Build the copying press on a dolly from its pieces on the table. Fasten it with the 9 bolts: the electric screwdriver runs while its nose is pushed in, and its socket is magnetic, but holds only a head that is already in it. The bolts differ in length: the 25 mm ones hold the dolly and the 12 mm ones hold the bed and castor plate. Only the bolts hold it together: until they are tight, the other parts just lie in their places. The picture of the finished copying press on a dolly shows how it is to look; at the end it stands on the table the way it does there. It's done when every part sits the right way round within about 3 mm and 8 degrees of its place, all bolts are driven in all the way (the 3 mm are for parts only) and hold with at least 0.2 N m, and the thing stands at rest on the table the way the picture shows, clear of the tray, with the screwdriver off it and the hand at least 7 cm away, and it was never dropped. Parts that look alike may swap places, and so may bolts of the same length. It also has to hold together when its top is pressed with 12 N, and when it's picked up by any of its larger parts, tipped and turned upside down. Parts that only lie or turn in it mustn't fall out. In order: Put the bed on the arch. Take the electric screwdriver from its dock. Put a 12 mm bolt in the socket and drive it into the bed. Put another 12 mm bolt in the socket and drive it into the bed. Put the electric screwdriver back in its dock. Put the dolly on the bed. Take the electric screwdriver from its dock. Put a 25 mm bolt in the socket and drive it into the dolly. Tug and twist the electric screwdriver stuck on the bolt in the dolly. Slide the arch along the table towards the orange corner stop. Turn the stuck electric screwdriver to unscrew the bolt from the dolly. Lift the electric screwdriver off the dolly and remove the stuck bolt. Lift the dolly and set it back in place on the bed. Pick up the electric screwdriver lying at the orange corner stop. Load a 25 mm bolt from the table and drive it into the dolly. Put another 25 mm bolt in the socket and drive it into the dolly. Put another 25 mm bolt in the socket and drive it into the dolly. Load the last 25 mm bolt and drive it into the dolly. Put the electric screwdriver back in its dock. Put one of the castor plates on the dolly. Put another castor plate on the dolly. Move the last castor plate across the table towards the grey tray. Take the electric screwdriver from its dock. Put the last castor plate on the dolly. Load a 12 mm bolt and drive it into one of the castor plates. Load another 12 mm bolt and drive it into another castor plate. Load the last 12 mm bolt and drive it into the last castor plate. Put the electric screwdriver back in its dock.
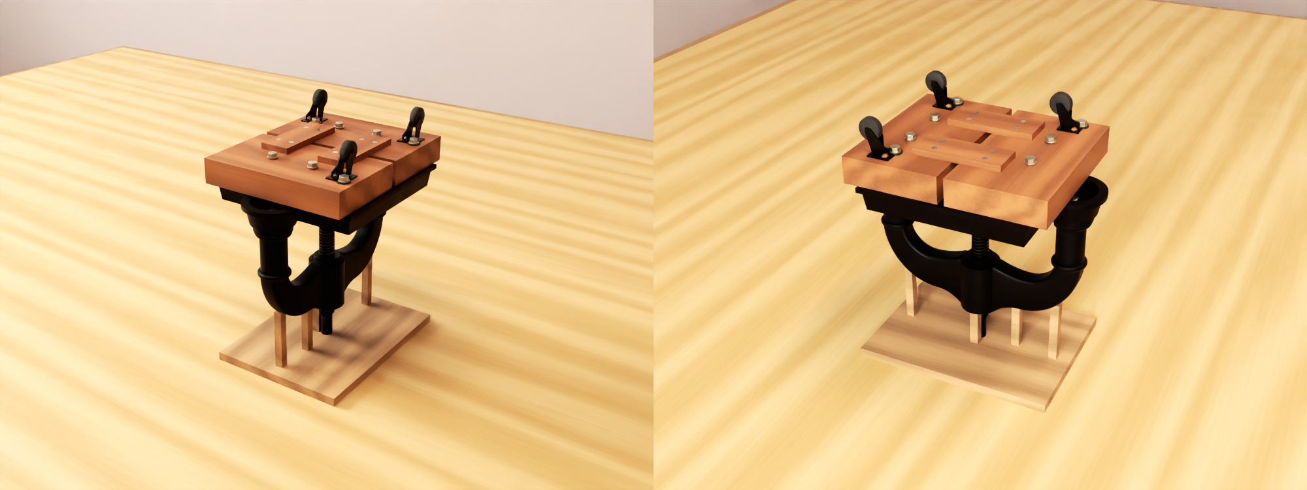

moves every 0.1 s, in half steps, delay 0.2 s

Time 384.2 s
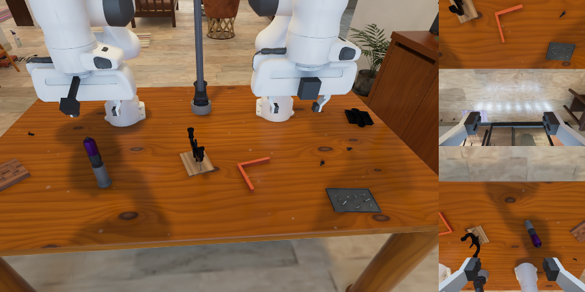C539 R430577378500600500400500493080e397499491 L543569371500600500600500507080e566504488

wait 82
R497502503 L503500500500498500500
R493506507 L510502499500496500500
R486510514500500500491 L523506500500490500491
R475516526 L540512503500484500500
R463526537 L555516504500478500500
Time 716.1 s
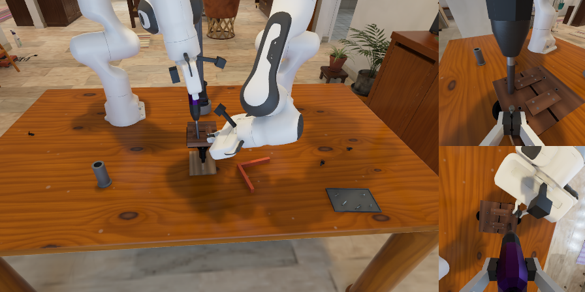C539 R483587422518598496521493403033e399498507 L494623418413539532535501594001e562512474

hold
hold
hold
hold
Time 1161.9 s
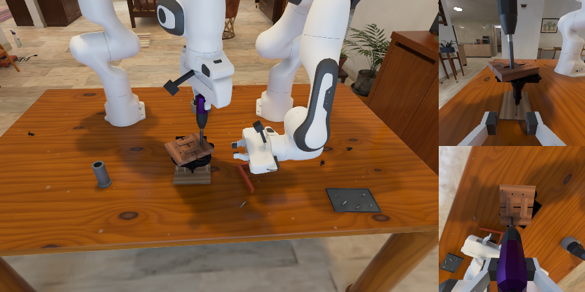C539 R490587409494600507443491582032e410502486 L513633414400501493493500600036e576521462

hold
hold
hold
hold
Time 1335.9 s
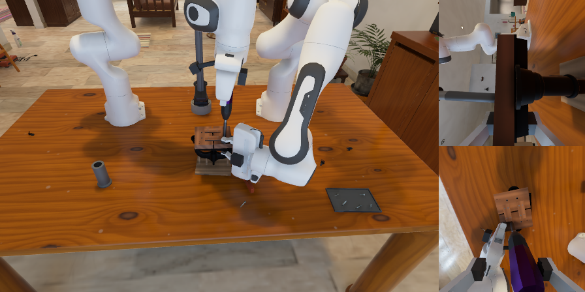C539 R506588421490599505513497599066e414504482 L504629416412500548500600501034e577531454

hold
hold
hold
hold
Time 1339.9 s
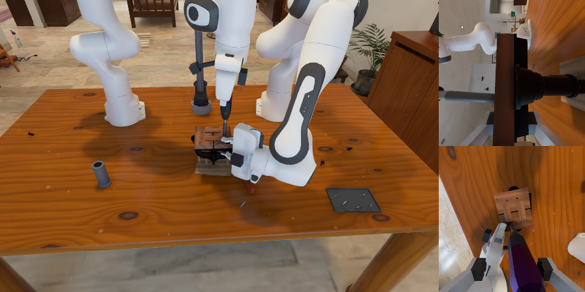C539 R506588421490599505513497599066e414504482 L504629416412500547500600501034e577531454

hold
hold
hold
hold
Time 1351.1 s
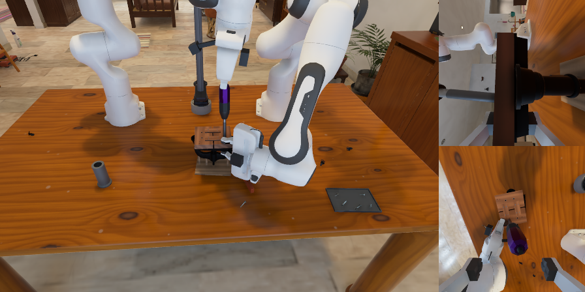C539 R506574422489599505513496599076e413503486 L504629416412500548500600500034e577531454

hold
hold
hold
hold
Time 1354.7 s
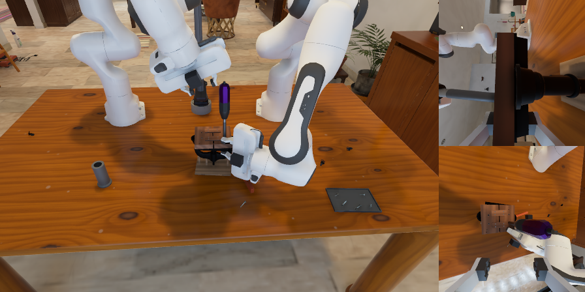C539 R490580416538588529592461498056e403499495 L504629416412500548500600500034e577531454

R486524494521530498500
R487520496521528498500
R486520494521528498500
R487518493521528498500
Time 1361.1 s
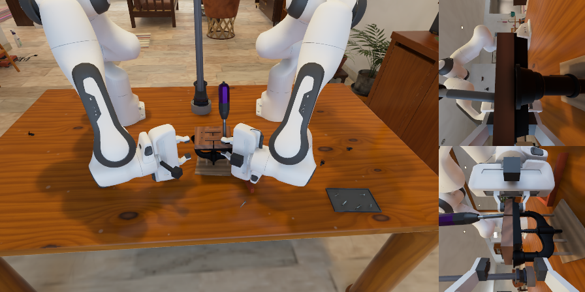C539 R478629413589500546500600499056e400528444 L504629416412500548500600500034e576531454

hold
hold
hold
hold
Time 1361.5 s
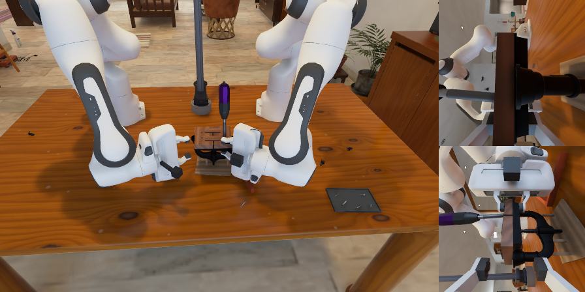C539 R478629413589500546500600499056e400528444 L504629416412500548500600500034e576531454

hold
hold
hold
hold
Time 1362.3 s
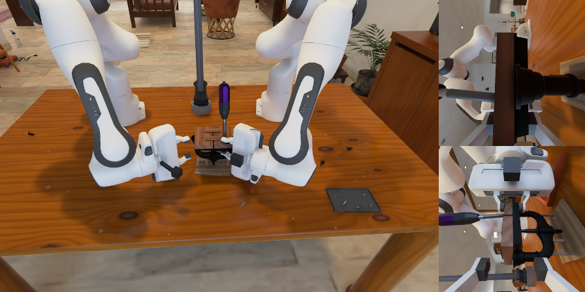C539 R478629413589500546500600499056e400528444 L504629416412500547500600500034e576531454

hold
hold
hold
hold
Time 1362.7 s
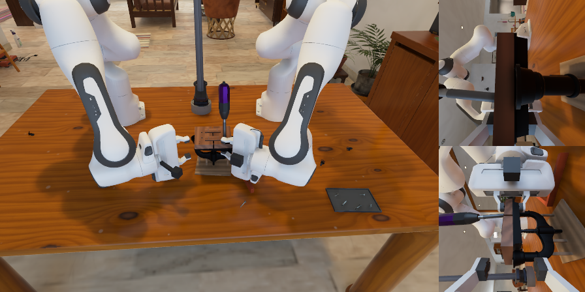C539 R478629413589500546500600499056e400528444 L504629416412500547500600500034e576531454

hold
hold
hold
hold
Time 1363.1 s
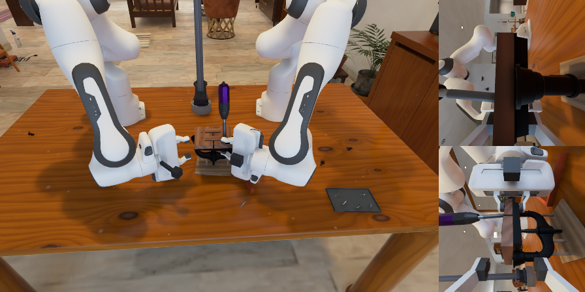C539 R478629413589500546500600499056e400528444 L504629416412500547500600500034e576531454

hold
hold
hold
hold
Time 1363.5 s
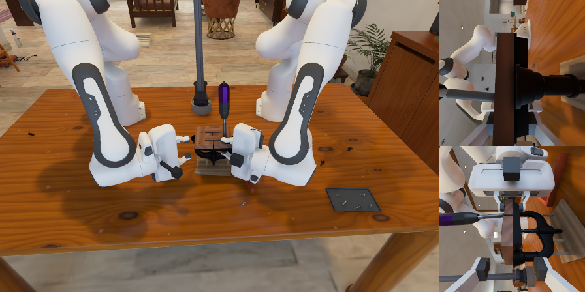C539 R478629413589500546500600499056e400528444 L504629416412500547500600500034e576531454

hold
hold
hold
hold
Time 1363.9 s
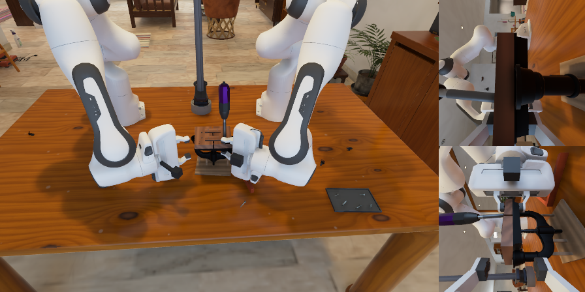C539 R478629413589500546500600499056e400528444 L504629416412500547500600500034e576531454

hold
hold
hold
hold
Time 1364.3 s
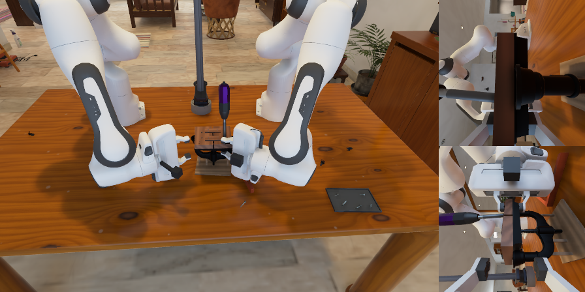C539 R478629413589500546500600499056e400528444 L504629416412500547500600500034e576531454

hold
hold
R504500501
R511500506
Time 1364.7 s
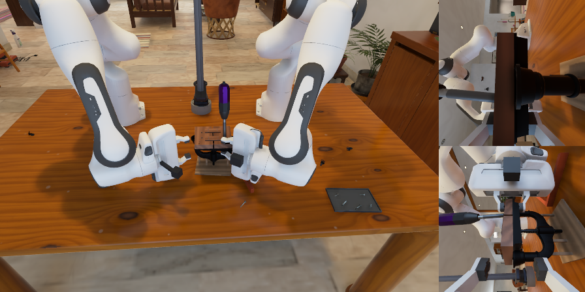C539 R478629413589500546500600499056e400528444 L504629416412500547500600500034e576531454

R523500511
R528500514
R533500515
R530500515
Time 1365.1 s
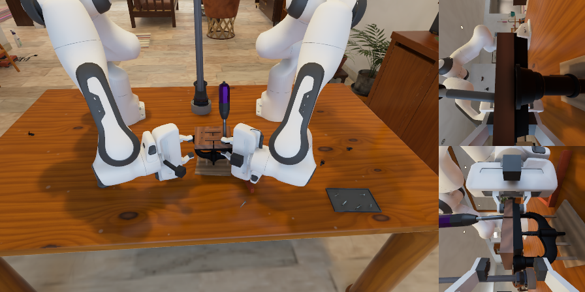C539 R481629415589500546500600500056e401528444 L504629416412500547500600500034e576531454

R526500514
R517500508
R511500506
R506500503
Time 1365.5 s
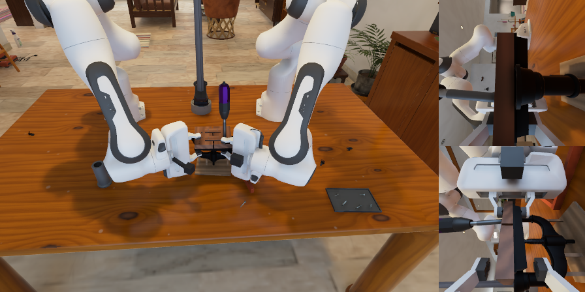C539 R487629418589500546500600499056e403527445 L504629416412500547500600500034e576531454

hold
hold
R500500500500500500460
R500500500500500500460
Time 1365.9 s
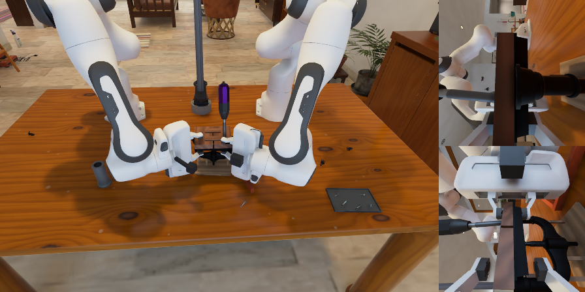C539 R488629418589500546500600499056e404527445 L504629416412500548500600500034e576531454

R500500500500500500460
R500500500500500500460
R500500500500500500461
hold
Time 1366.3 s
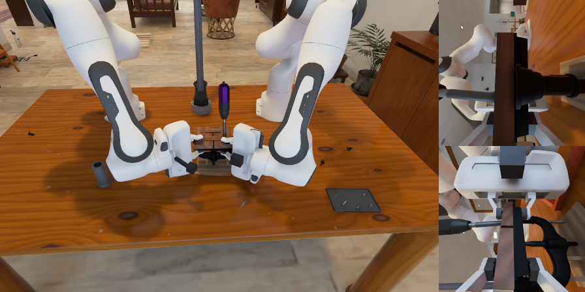C539 R488629418589500546500600499034e404527445 L504629416412500547500600500034e576531454

hold
hold
hold
hold
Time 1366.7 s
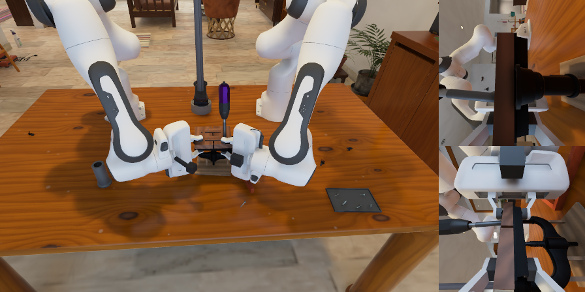C539 R488629418589500546500600500034e404527445 L504629416412500547500600500034e576531454

hold
hold
hold
hold
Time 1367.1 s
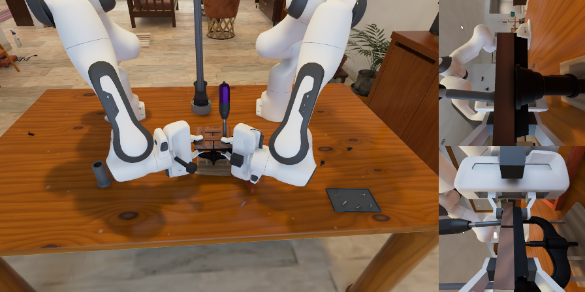C539 R488629418589500546500600500034e404527445 L504629416412500547500600500034e576531454

hold
hold
hold
hold
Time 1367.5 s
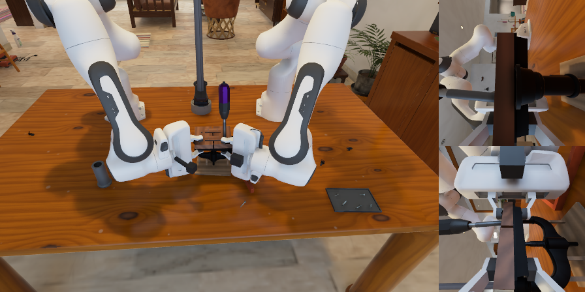C539 R488629418589500546500600500034e404527445 L504629416412500547500600500034e576531454

hold
hold
hold
hold
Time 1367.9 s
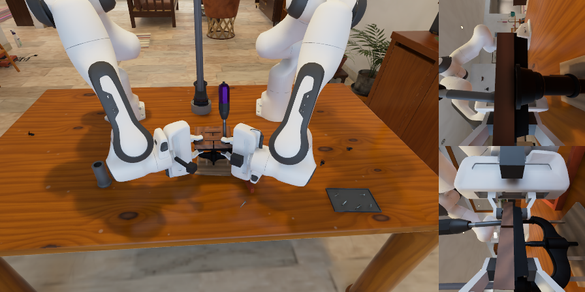C539 R488629418589500546500600500034e404527445 L504629416412500547500600500034e576531454

hold
hold
hold
hold
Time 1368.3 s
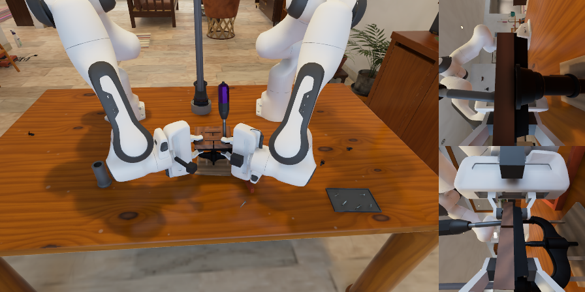C539 R488629418589500546500600500034e404527445 L504629416412500547500600500034e576531454

hold
hold
hold
hold
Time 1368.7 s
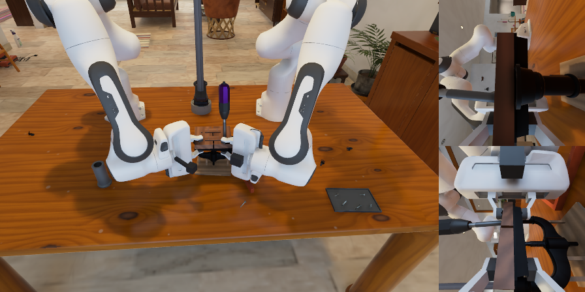C539 R488629418589500546500600500034e404527445 L504629416412500547500600500034e576531454

hold
hold
hold
hold
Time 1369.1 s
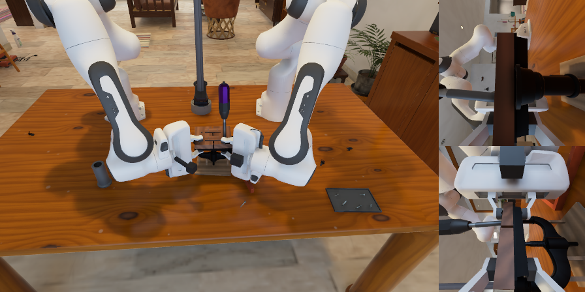C539 R488629418589500546500600500034e404527445 L504629416412500547500600500034e576531454

hold
hold
hold
hold
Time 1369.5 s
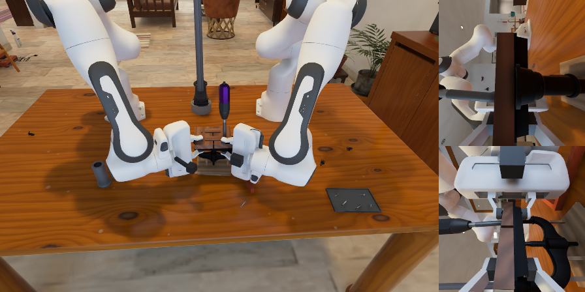C539 R488629418589500546500600500034e404527445 L504629416412500547500600500034e576531454

hold
hold
hold
hold
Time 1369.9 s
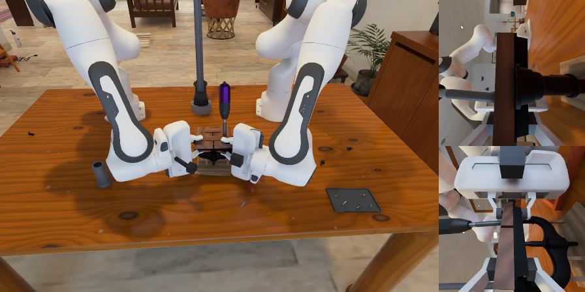C539 R488629418589500546500600500034e404527445 L504629416412500548500600500034e576531454

R500500500500500500500
hold
hold
hold
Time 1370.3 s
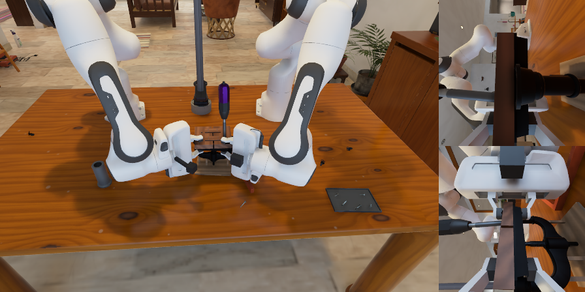C539 R488629418589500546500600500034e404527445 L504629416412500547500600500034e576531454

hold
hold
hold
hold
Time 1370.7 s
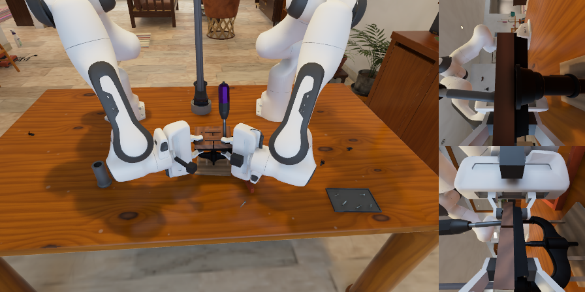C539 R488629418589500546500600500034e404527445 L504629416412500547500600500034e576531454

hold
hold
hold
hold
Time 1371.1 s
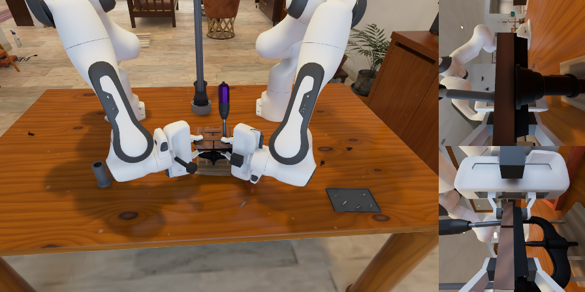C539 R488629418589500546500600500034e404527445 L504629416412500547500600500034e576531454

hold
hold
hold
hold
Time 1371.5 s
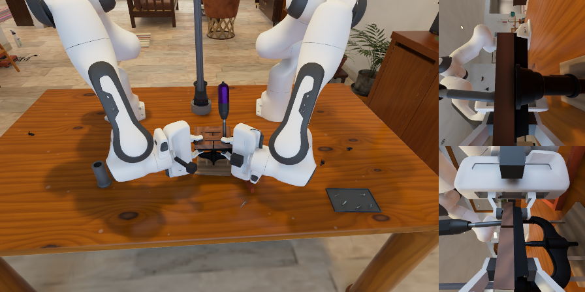C539 R488629418589500546500600500034e404527445 L504629416412500547500600500034e576531454

hold
hold
hold
hold
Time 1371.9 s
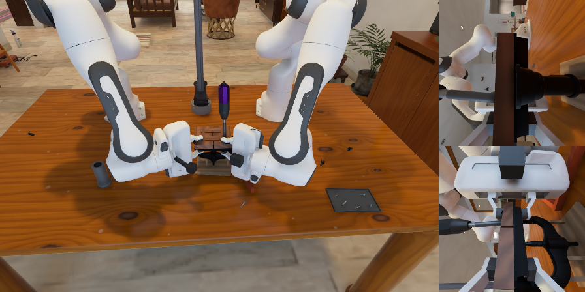C539 R488629418589500546500600500034e404527445 L504629416412500547500600500034e576531454

hold
hold
hold
hold
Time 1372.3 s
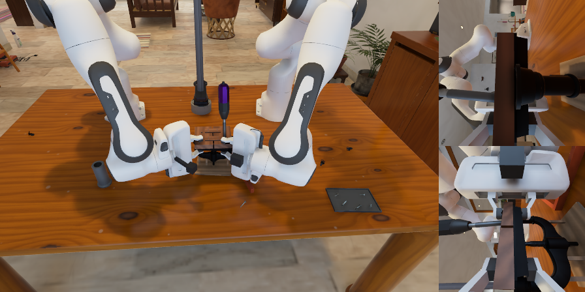C539 R488629418589500546500600500034e404527445 L504629416412500547500600500034e576531454

hold
L500502500500500500518
hold
L500500500
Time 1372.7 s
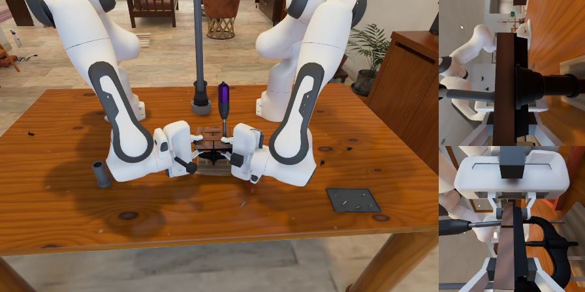C539 R488629418589500546500600500034e404527445 L504629416412500547500600500034e576531454

L503496497
L507498496
L514500491
L518500490
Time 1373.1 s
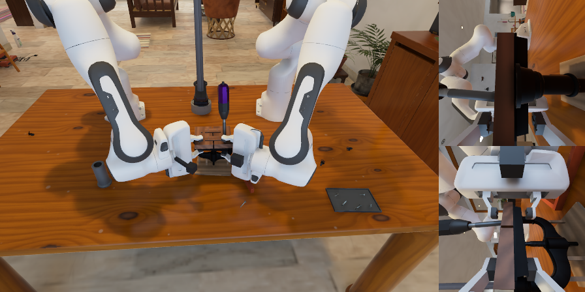C539 R488629418589500546500600500034e404527445 L505629416412500547500600500052e576531454

L525498486
L530496484
L532492481
L531490483
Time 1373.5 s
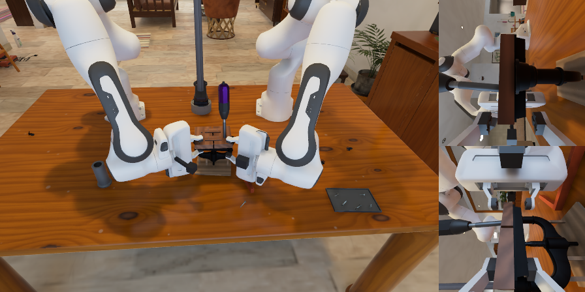C539 R488629418589500546500600500034e404527445 L509629413412500547500600500052e578532453

L524490487
L516492493500500500488
L507494496511500494500
L501498499528500486500
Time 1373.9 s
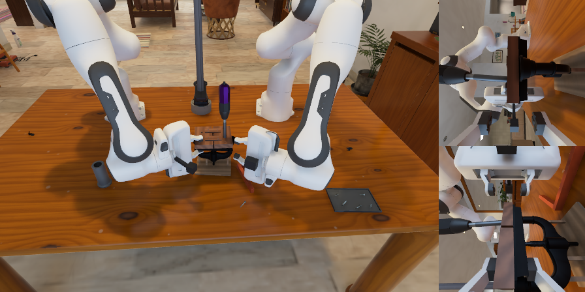C539 R488629418589500546500600500034e404527445 L515627410412500547500600500052e581531454

L499498499548500474500
L499498499562500466500
L500498500570500463500
L499500501572500461500
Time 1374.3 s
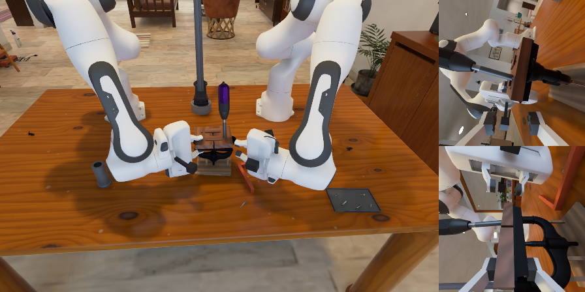C539 R488629418589500546500600500034e404527445 L515627409412500547514595527040e580531454

L500502500572500461500
L500500500572500461500
L500500500573500463500
L500500500570500463500
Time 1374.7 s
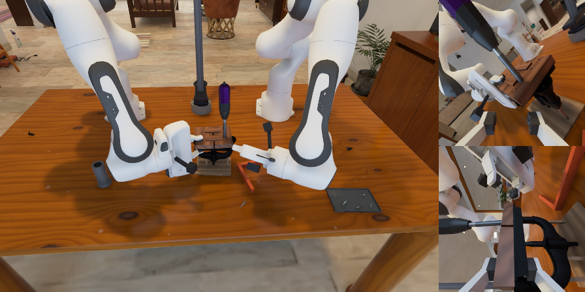C539 R488629418589500546500600500034e404528445 L515627409412501547538559571040e578531454

L500500500559502469500
L500498500545502477500
L500496500524500487500
L499490501507500496488
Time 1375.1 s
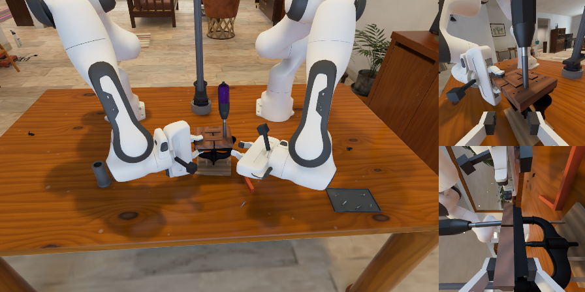C539 R488629418589500546500600500034e404528445 L515626409412500548548508588040e576531454

R500500500 L499478501500500500500
L500466503
L500456500
L500454500499504501500
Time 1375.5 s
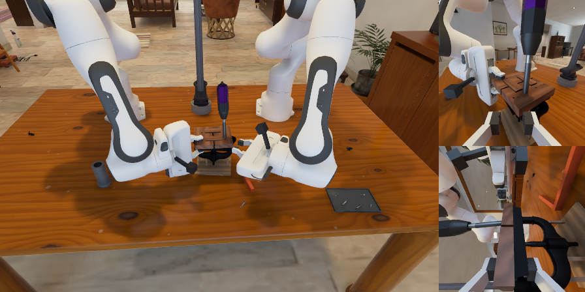C539 R488629418589500546500600500034e404527445 L515622410412500548548500588028e575528456

L497460503499510499500
L496470504497516497500
L492482509494524497500
L490492510493530496500
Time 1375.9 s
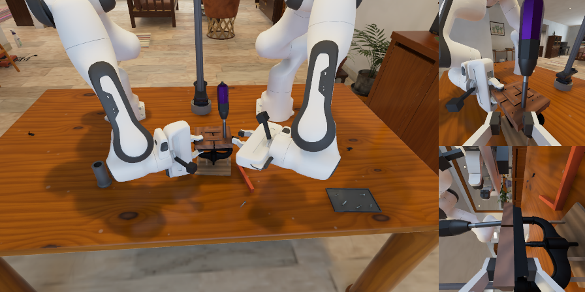C539 R488629418589500546500600500034e404527445 L515614410414501552552500586028e575524459

L487494513491534494500
L487496513491536494500
L487496513493538496500
L489496511493536496500
